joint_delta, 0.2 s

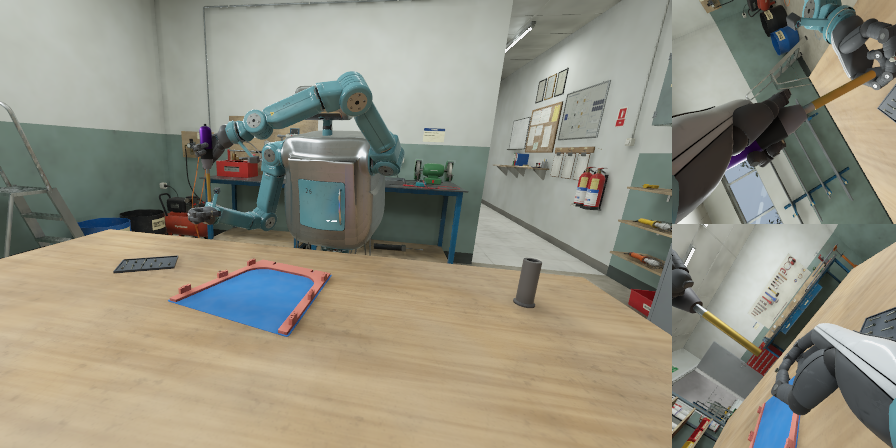R joints 5 14 12 116 94 -44 27, 509 -193 141, 25 96 13, 97 -25 0, 0, tips 18 40 106, 20 52 108, 7 45 63. L joints 144 -6 -122 85 121 5 -62, 557 -228 318, 80 -46 -37, 52 85 5, 0, tips 66 -95 79, 21 -31 77, 5 -27 63. Torso joints 189. Base. Camera 1193 523 353, -89 -39 -24, -41 91 4

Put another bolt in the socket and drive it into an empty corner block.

R505478503485534498475500t500505498i501495497m500500500 L499502504500499495501501t499500501i500499493m500495495
